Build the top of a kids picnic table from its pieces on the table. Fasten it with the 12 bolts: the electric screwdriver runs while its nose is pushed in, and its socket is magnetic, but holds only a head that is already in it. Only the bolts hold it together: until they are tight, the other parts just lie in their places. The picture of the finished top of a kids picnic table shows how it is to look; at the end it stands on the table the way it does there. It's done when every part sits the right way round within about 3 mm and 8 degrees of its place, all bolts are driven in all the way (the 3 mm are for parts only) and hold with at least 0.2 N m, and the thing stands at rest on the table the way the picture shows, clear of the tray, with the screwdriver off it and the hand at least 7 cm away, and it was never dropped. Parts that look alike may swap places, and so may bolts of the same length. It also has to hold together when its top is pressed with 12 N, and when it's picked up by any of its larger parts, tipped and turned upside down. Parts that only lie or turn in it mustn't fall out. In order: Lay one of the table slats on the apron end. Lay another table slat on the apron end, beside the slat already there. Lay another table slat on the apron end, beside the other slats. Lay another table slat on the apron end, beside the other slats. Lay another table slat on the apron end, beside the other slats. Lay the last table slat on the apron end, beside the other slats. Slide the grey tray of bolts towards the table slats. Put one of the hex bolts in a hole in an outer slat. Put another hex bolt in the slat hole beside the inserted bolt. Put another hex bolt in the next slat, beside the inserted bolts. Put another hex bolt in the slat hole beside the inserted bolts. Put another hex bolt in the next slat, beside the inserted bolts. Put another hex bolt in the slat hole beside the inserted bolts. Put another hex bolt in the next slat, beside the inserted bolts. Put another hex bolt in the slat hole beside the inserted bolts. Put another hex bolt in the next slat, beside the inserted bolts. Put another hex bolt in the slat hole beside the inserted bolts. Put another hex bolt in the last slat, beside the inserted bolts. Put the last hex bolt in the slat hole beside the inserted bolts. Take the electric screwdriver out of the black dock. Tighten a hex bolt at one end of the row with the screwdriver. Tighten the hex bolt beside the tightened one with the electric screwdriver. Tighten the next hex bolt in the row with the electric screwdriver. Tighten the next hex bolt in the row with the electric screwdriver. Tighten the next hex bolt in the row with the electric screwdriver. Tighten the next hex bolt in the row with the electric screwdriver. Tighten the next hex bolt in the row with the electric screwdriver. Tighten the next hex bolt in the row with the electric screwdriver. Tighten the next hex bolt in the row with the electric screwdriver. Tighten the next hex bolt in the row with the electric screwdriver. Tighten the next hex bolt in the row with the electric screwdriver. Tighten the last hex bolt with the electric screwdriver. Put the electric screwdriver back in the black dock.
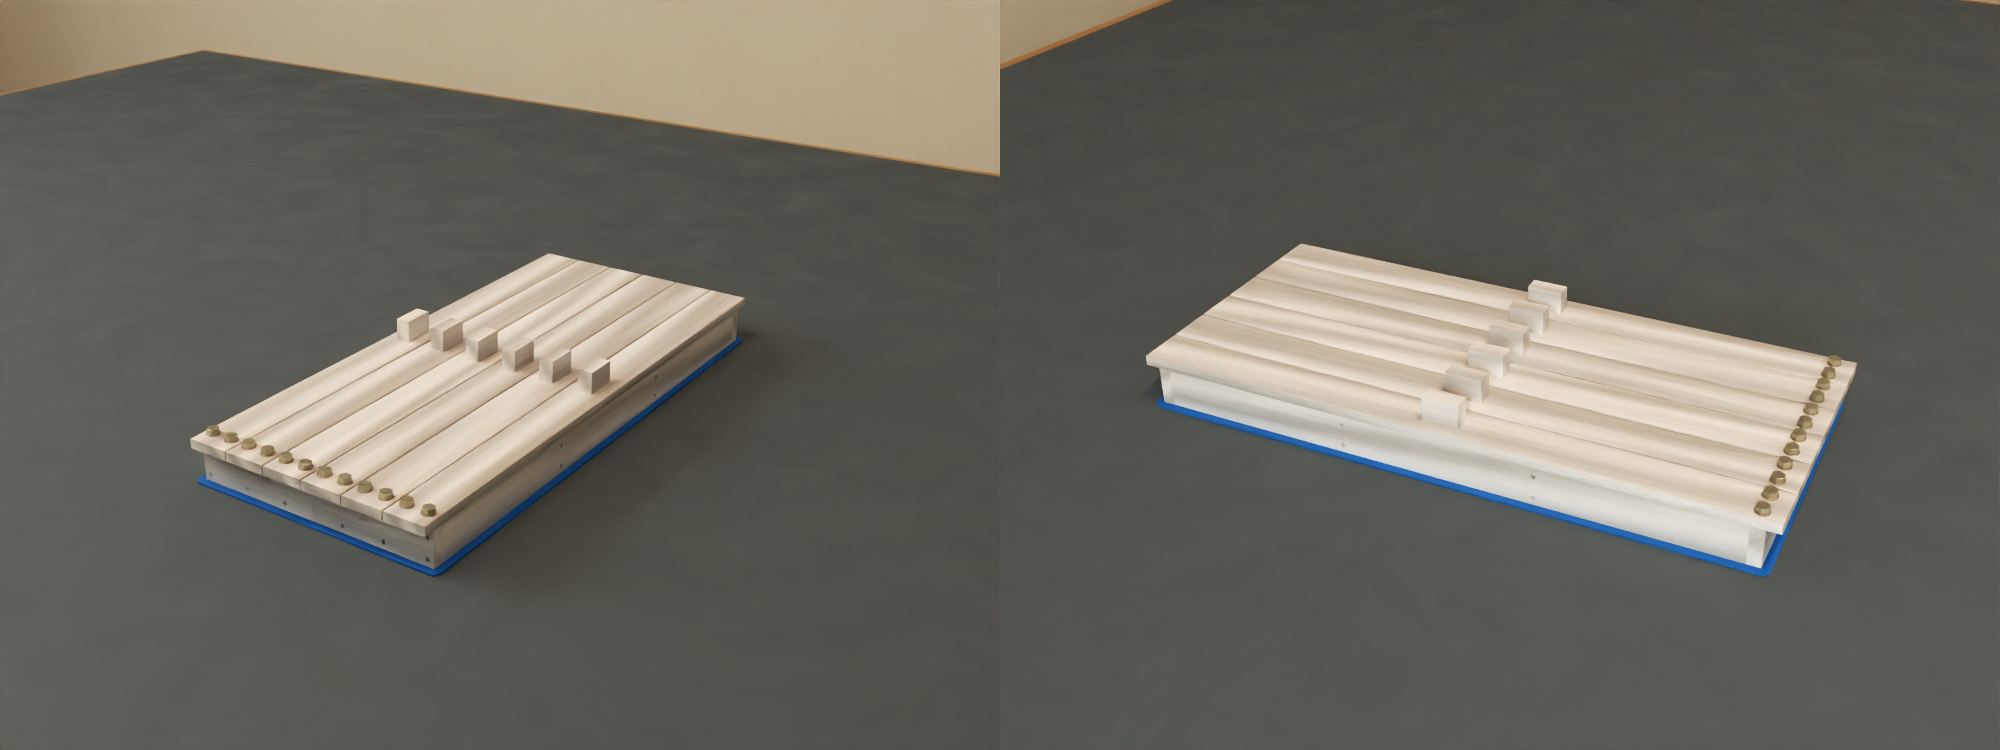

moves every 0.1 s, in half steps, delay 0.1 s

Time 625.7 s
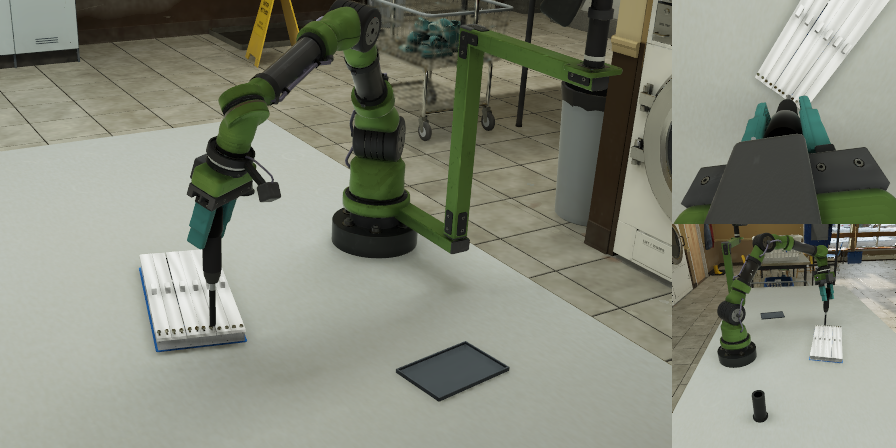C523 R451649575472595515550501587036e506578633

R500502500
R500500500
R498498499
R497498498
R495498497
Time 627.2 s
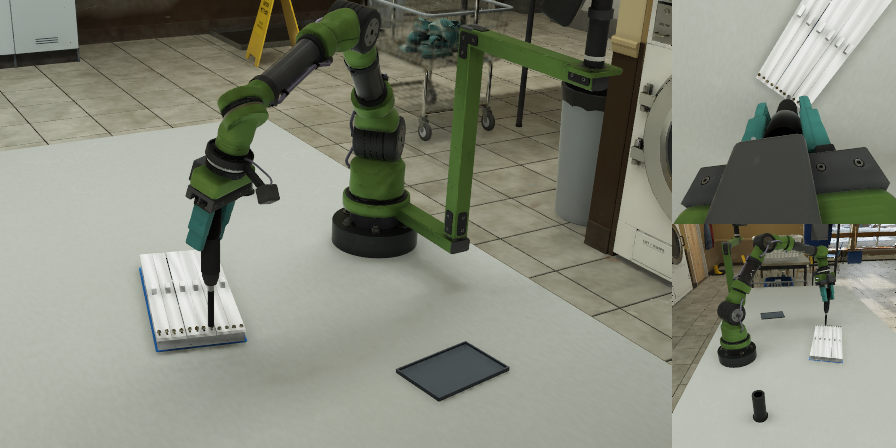C523 R450649575472595515550501587036e505578632

hold
hold
hold
hold
hold
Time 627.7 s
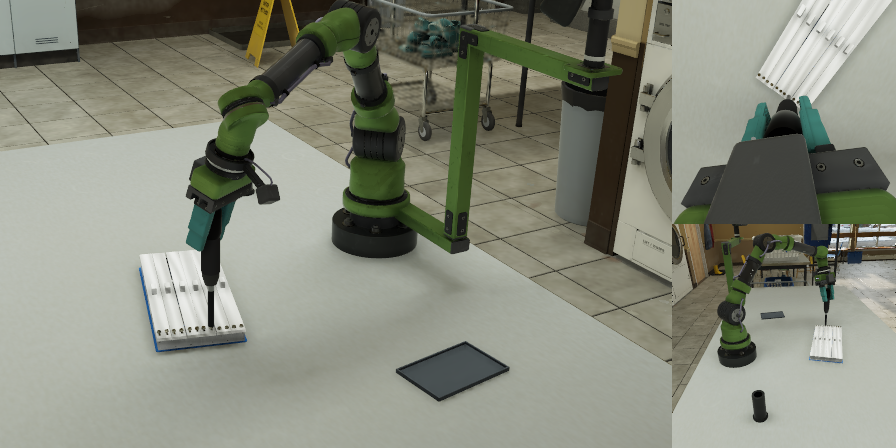C523 R450649575472595514550501587036e505578632

hold
hold
hold
hold
hold
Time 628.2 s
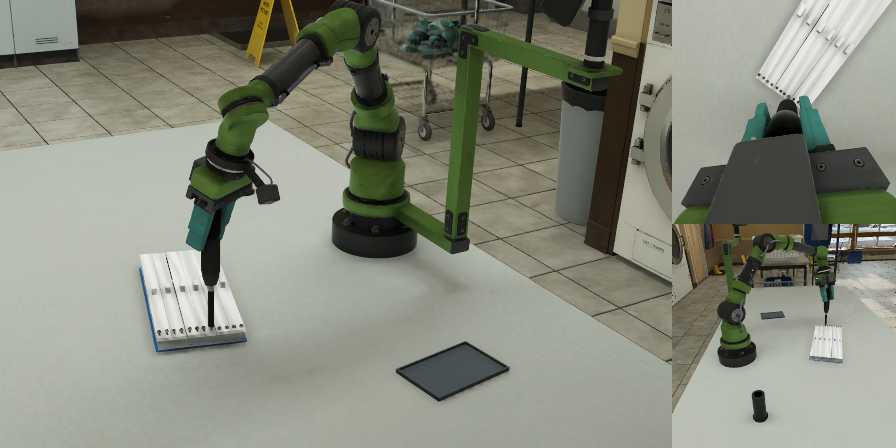C523 R450649575472595514550501587036e505578632

hold
hold
hold
hold
R502510501
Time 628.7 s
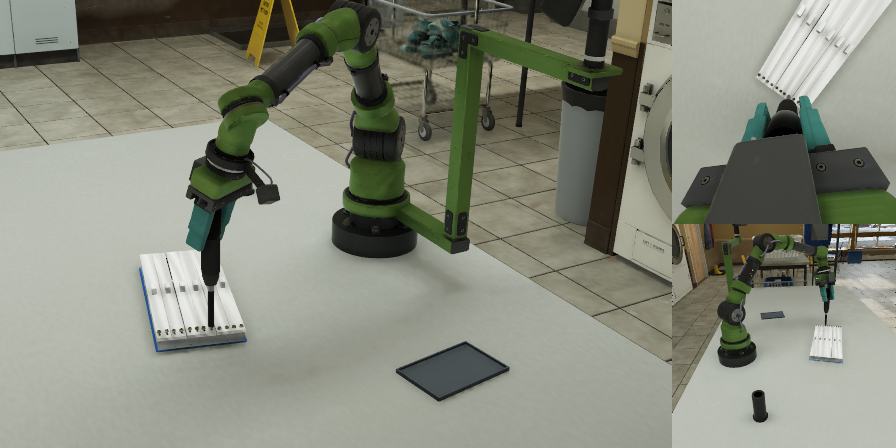C523 R450649575472595514550501587036e505578632

hold
hold
R502508504
hold
hold
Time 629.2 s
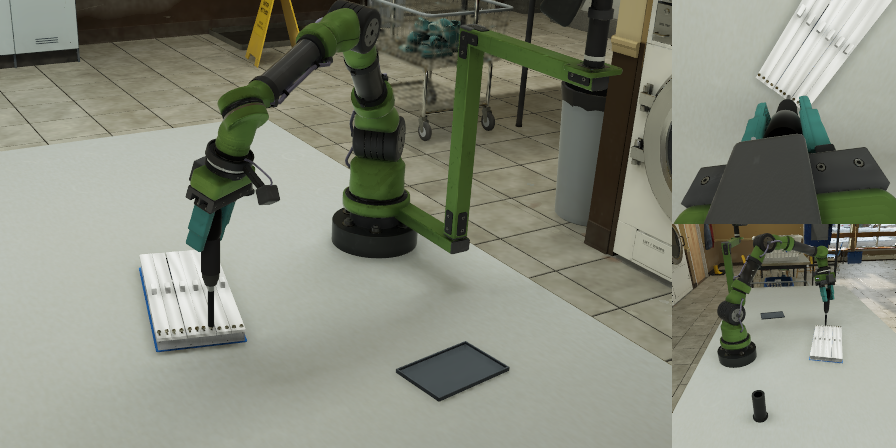C523 R450649575472595515550501587036e505578632

R500506500
R498500499
R498498499
R502500501
hold
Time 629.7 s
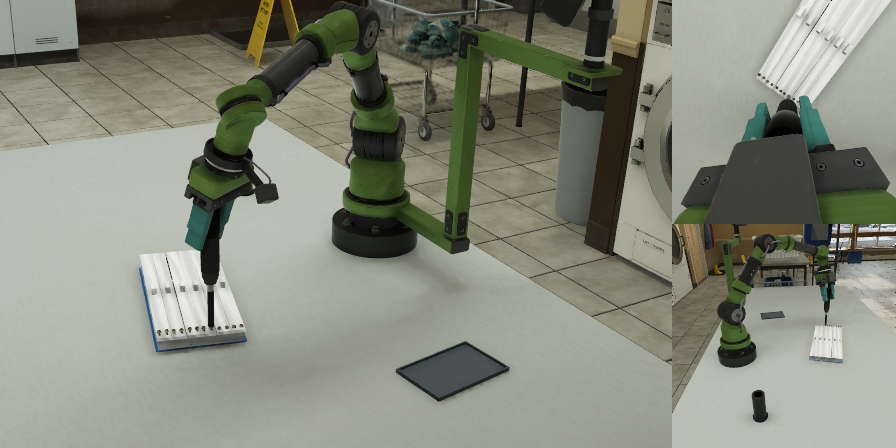C523 R450649575473595515550500587036e505579632

R502500504
R504500505
hold
R503502502
hold
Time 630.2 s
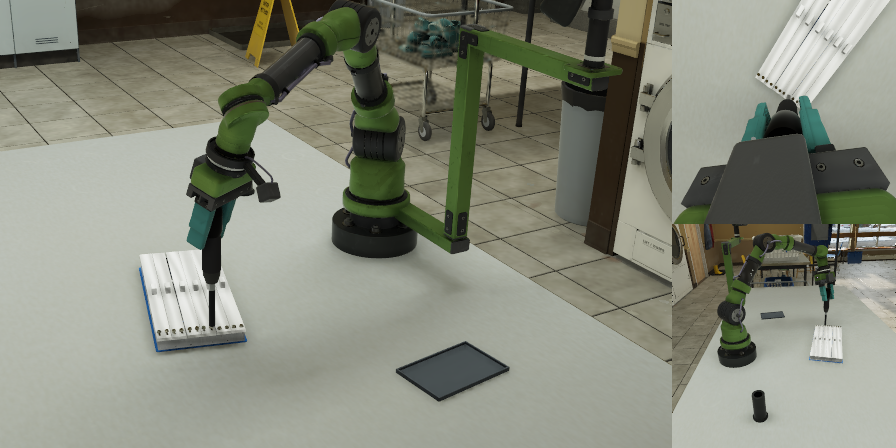C523 R451649575472595515550501587036e505578632

hold
hold
hold
hold
hold
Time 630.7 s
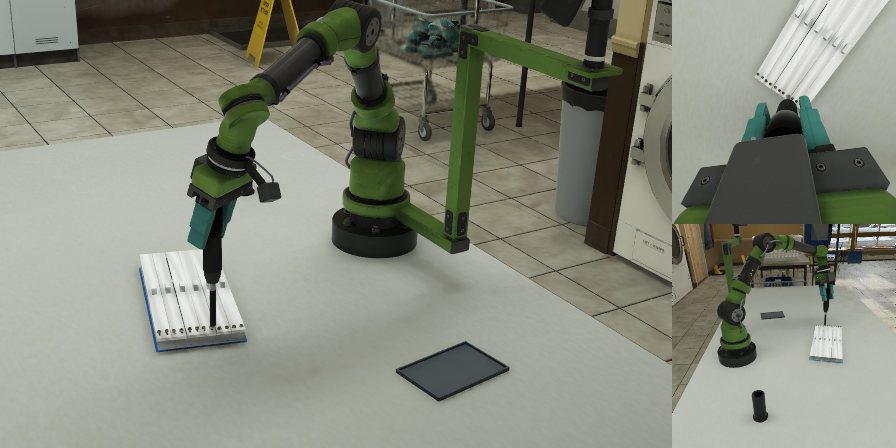C523 R451649575473595515550501587036e506578632

hold
R499502502
R497498501
R497498498
hold
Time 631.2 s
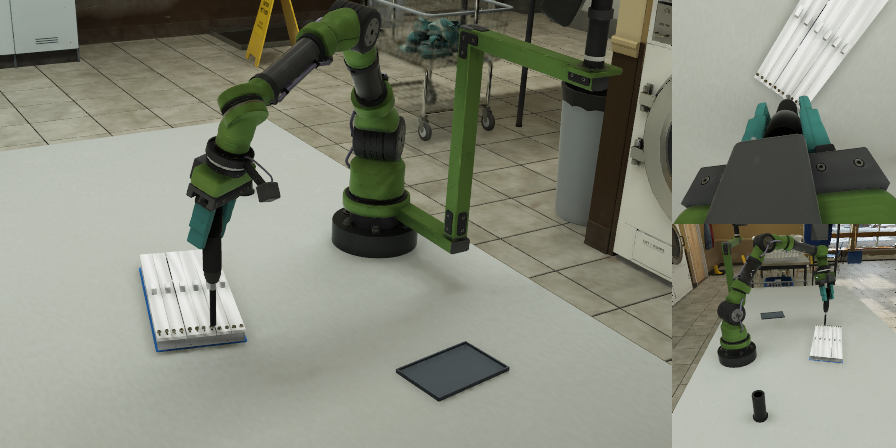C523 R451649575473595516550500587036e505579632

R497498498
hold
R500498500
R502500501
R502502501
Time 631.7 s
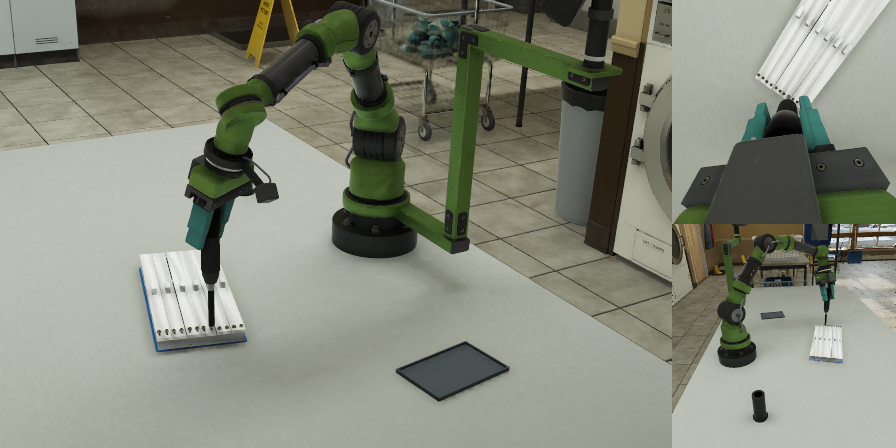C523 R450649575473595516550500587036e505579632

R502506501
R502508501
R502510501
R502510501
R502512504
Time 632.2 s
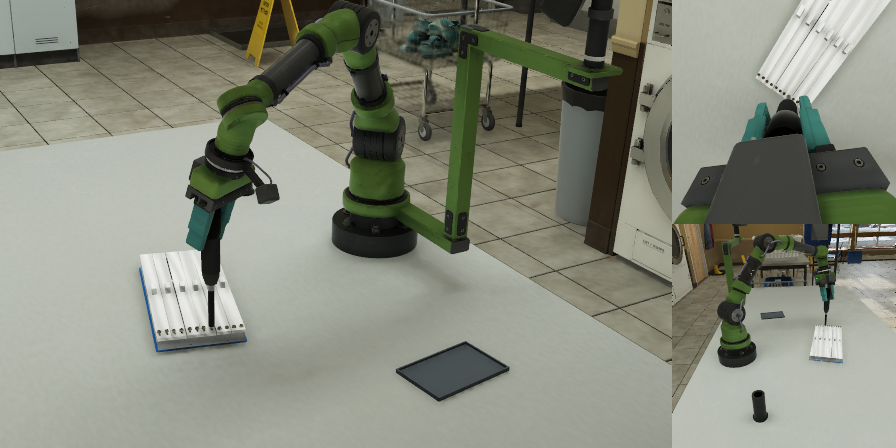C523 R450649575472595515550501587036e505578632

R502510504
hold
hold
hold
hold
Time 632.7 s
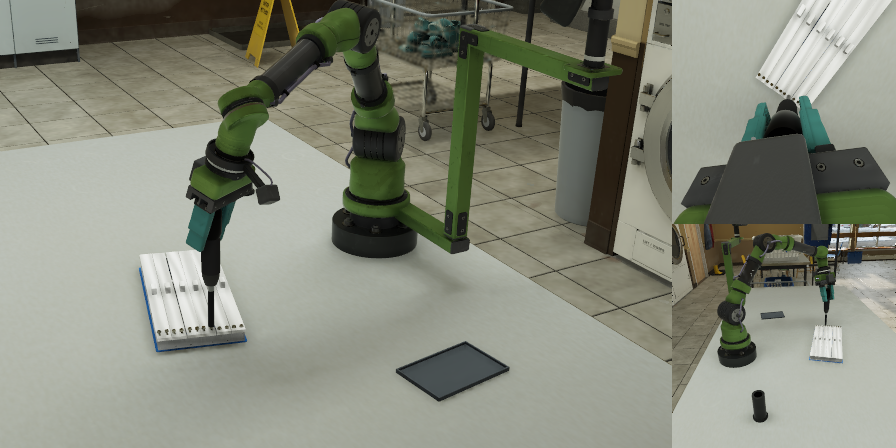C523 R450649575472595515550501587036e505578632

hold
hold
hold
hold
hold
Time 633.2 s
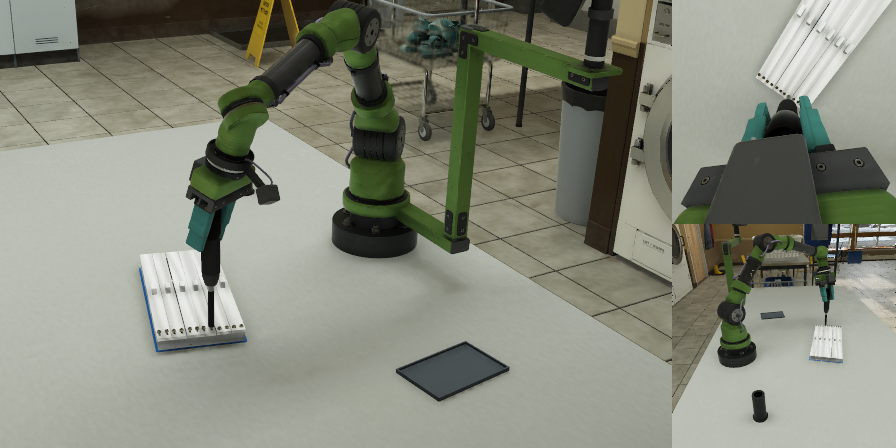C523 R450649575472595515550501587036e505578632

hold
hold
hold
hold
hold
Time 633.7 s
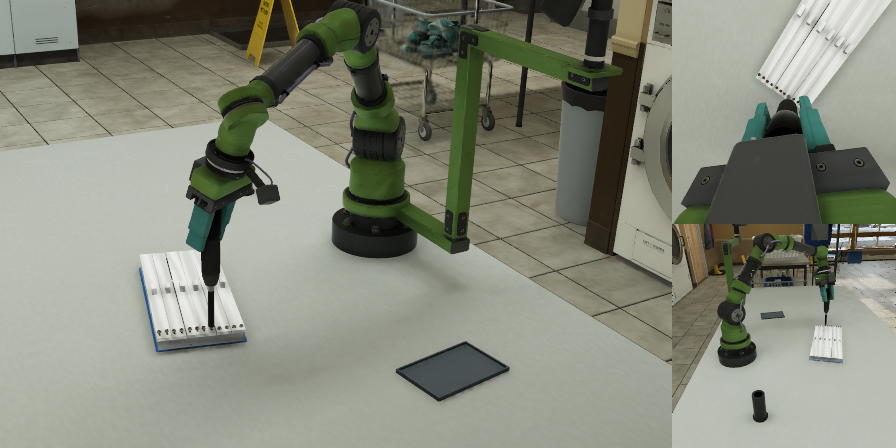C523 R450649575472595515550501587036e505578632

hold
hold
hold
hold
hold
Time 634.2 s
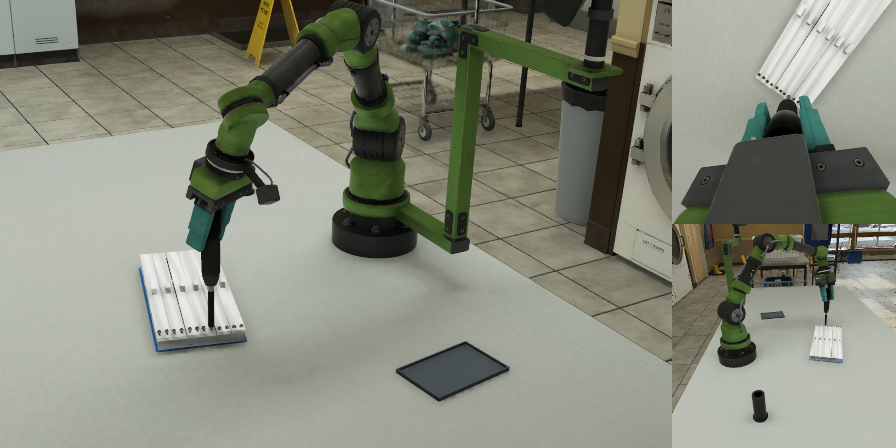C523 R450649575472595515550501587036e505578632

R503510502
R505510503
hold
R502510504
R501512506
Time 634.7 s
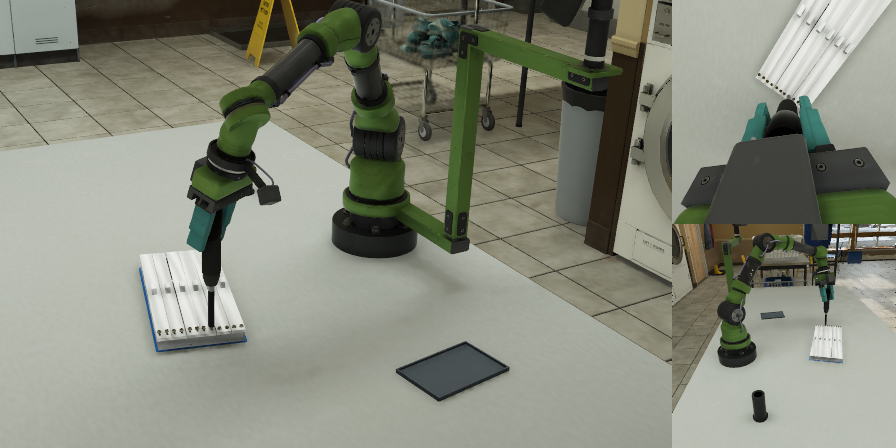C523 R451649575472595515550502587036e506578632

R500510504
R500510504
hold
R499512502
R500510500
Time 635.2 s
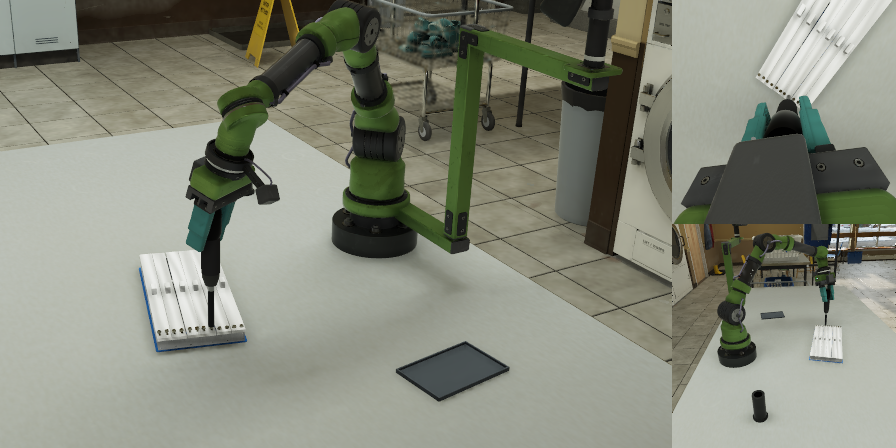C523 R450650575473595514550501587036e505578632

hold
R502510501
R503512499
R504510500
hold
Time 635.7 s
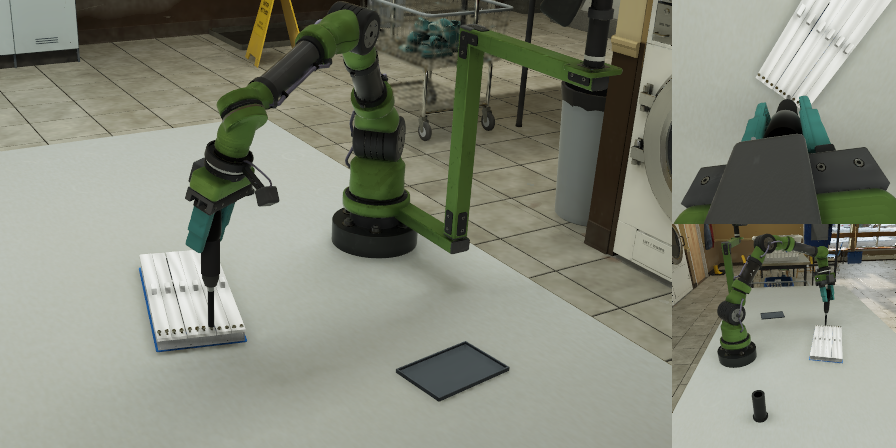C523 R450650575472595515550501587036e505579631

R505510503
hold
R504510505
R502510504
R501510503
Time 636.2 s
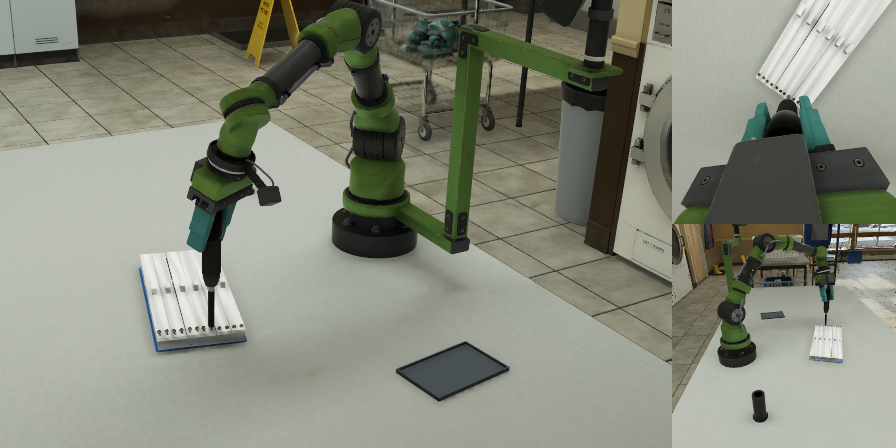C523 R451650575472595515550502587036e506578632

hold
R501512503
hold
hold
hold
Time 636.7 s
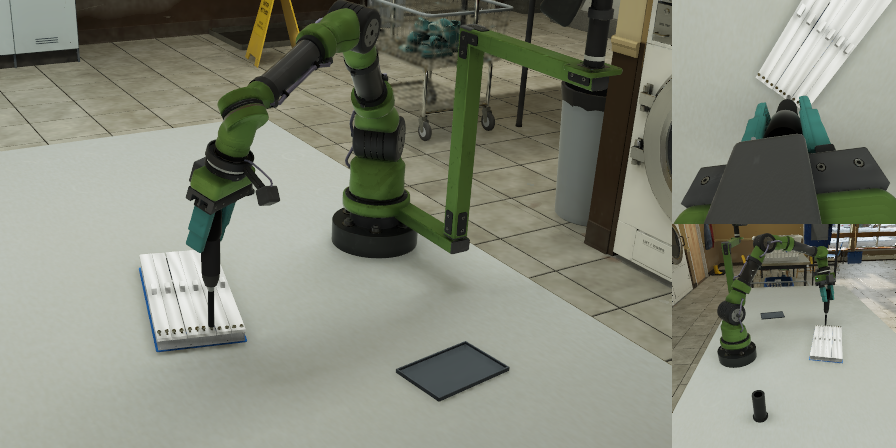C523 R450650575472595515550501587036e505578632

hold
hold
hold
hold
hold
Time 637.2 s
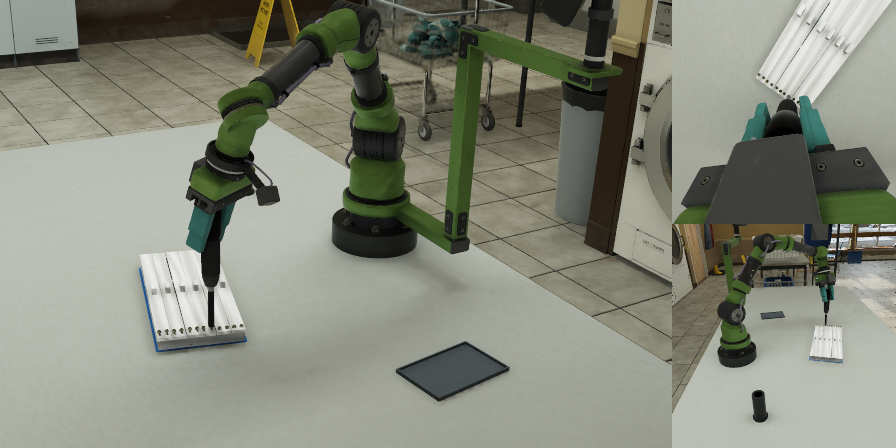C523 R450650575472595515550501587036e505578632

hold
hold
hold
hold
hold
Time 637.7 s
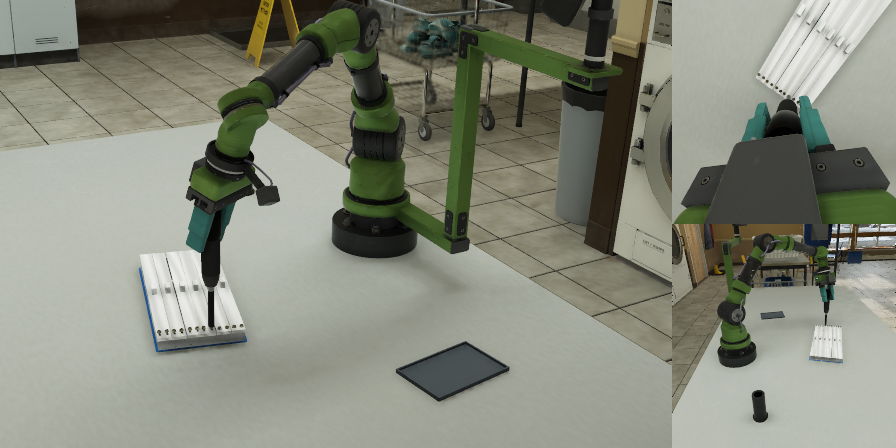C523 R450650575472595515550501587036e505578632

hold
hold
hold
R505510503
R507510504
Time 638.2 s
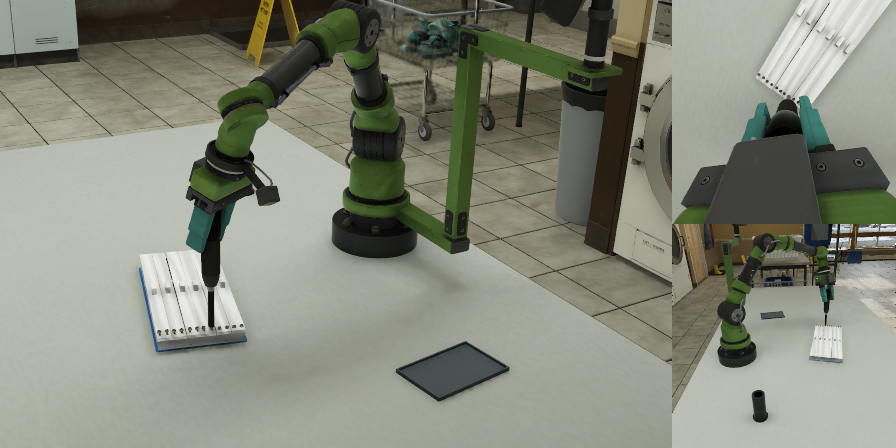C523 R451650575472595515550501587036e505578632

hold
R503512507
R500512507
R498510506
R498510503
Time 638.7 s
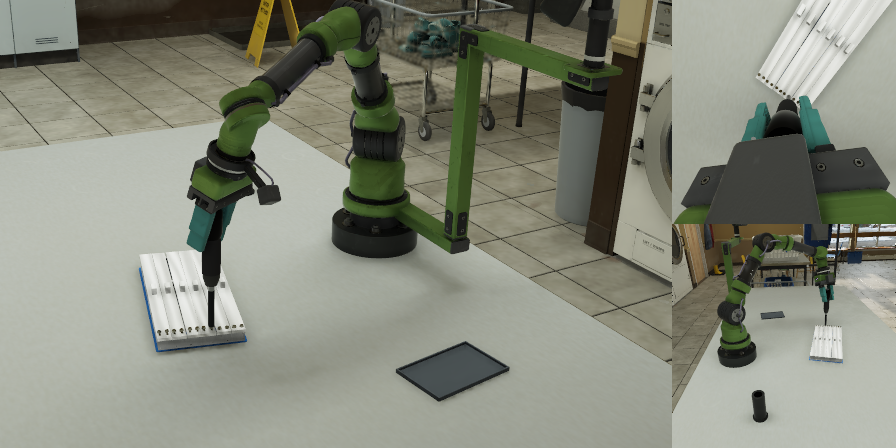C523 R451650575472595514550502587036e506578633

R498512503
R499512502
R500512500
R500510500
R501510498
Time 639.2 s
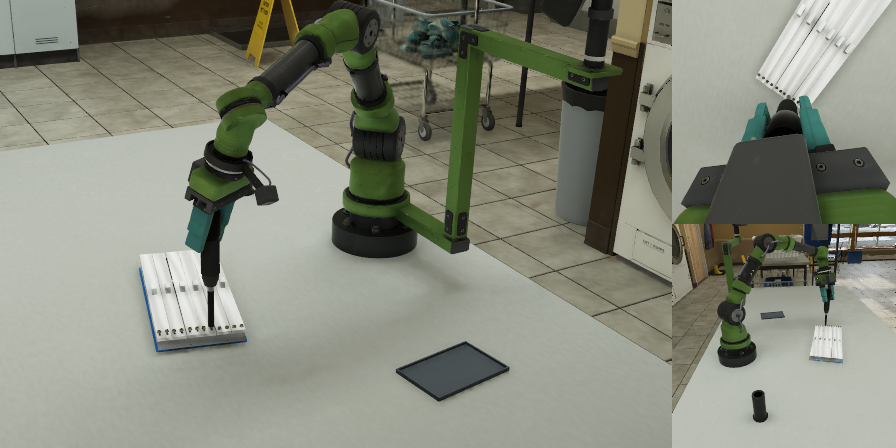C523 R450650575473595515550501587036e505579632

R503510499
R506510499
R506510502
R506510502
R505510503
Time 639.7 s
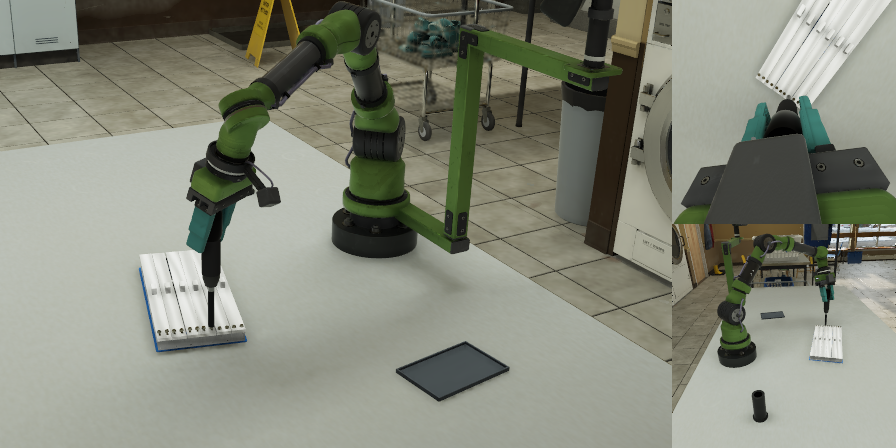C523 R451650575472595515550501587036e506579632

R506510506
R504510505
R501510503
hold
R501512503
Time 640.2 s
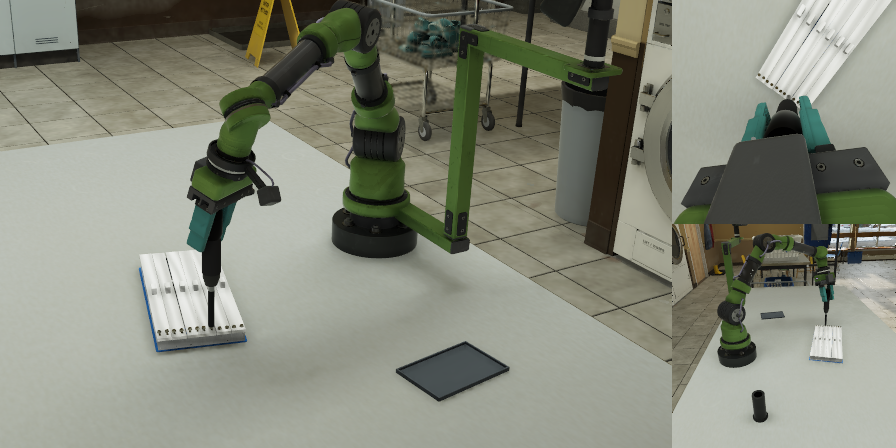C523 R451650575472595515550501587036e506578632

hold
hold
hold
hold
hold
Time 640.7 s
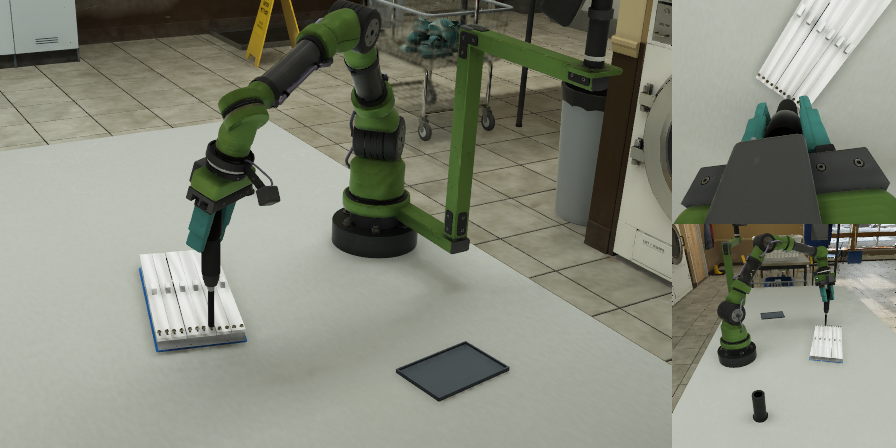C523 R451650575472595515550501587036e505578632

hold
hold
hold
hold
hold
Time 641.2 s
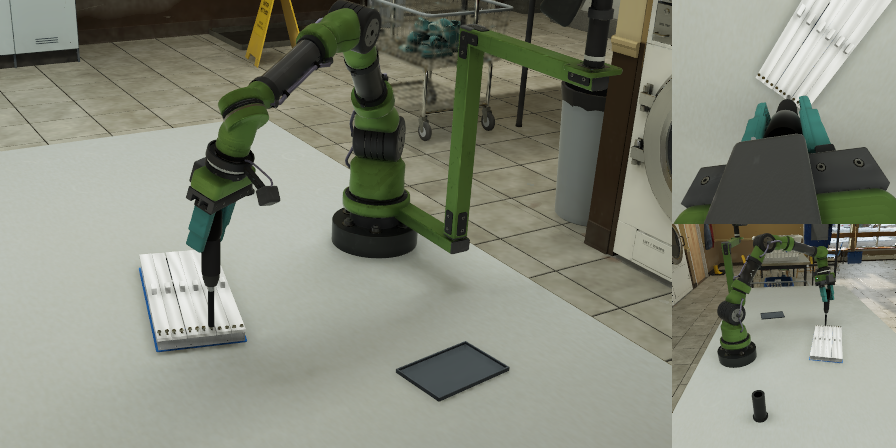C523 R451650575472595515550501587036e505578632

hold
hold
hold
hold
hold
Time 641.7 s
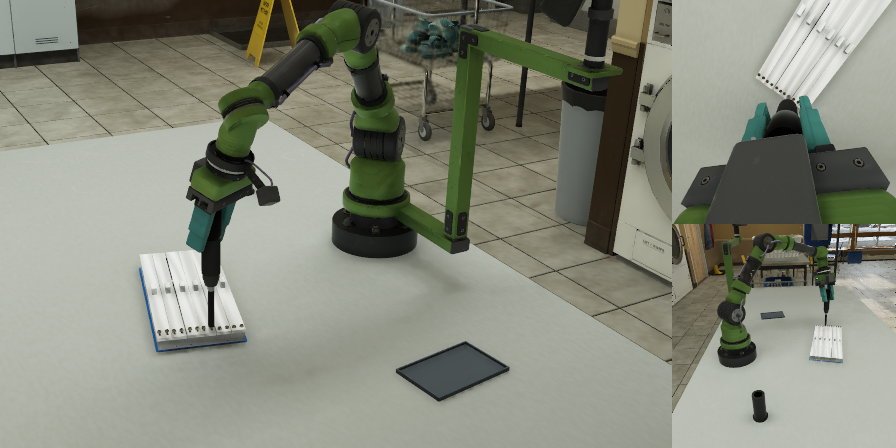C523 R451650575472595515550501587036e505578632

hold
hold
hold
R501508503
R502504504
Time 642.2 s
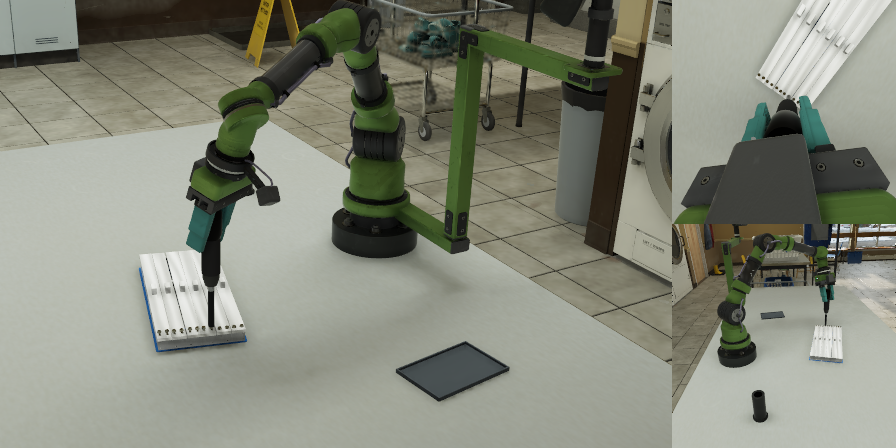C523 R451650575472595515550501587036e505578632

R502500504
R502494504
R498492503
R491492504
R489494502
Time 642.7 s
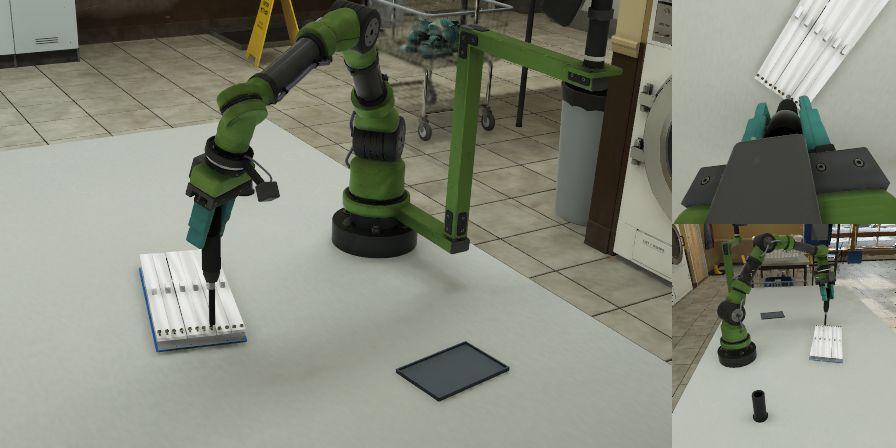C523 R450648576473595516550500587036e505578632

R492496502
R494496501
hold
hold
R500498500
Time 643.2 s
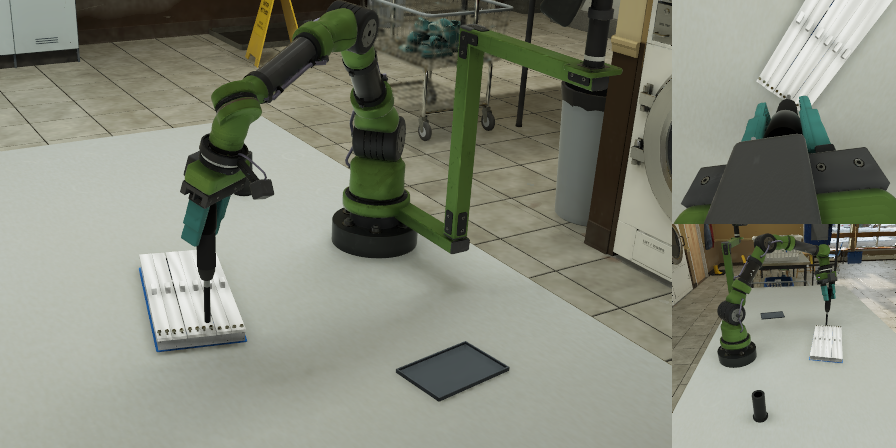C523 R449648576473595516550500587036e504579632

hold
hold
hold
hold
hold
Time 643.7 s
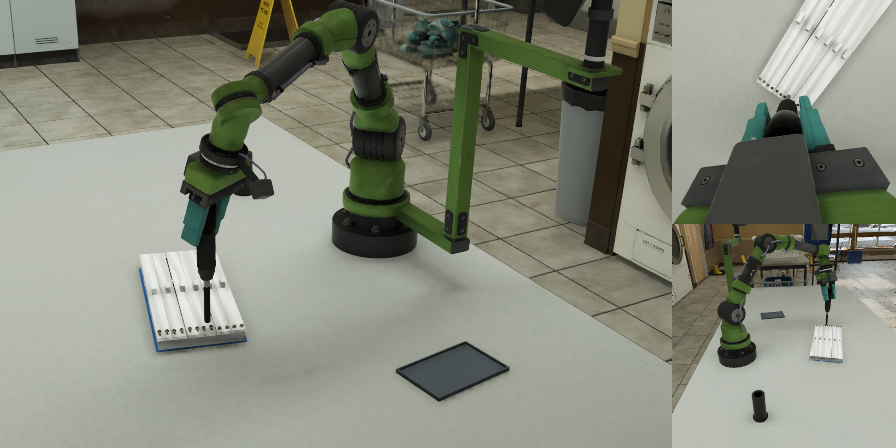C523 R449648576473595516550500587036e504579632

hold
hold
hold
hold
hold
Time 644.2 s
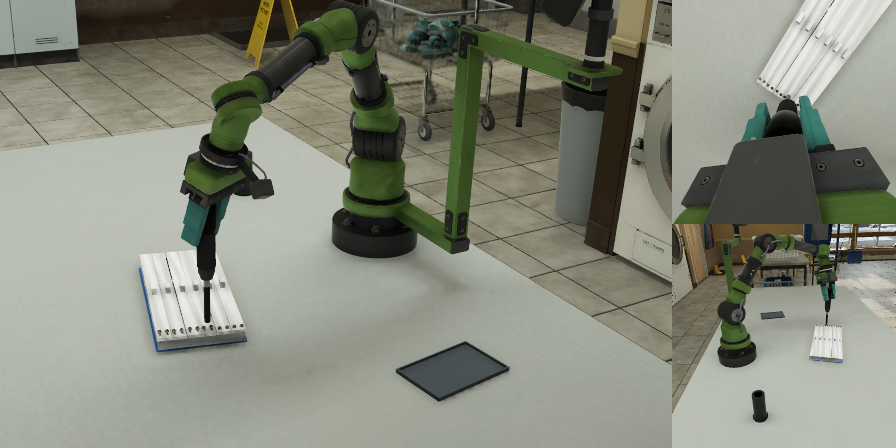C523 R449648576473595516550500587036e504579632

hold
R501498498
R505500496
R506500494498500499500
R506498494
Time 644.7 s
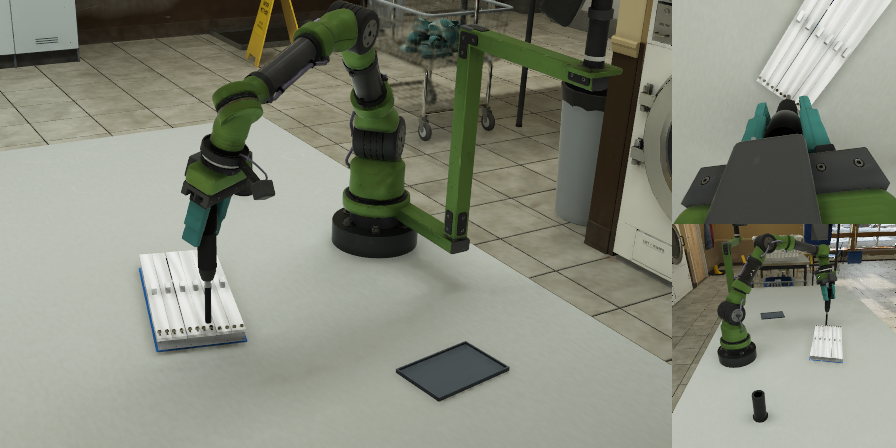C523 R449648575473595515550500587036e505579632

hold
R502498497
hold
hold
hold
